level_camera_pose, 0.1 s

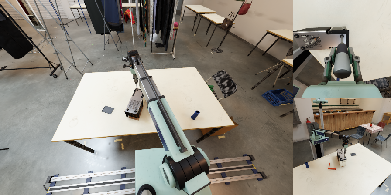R -99 599 700, 1 100 1, 25 -1 97, 34. Base. Camera 1678, 0 78 63, 100 0 0
R475650425501600501525499597034 B500500500

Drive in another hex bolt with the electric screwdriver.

R475651425501600501525499597000
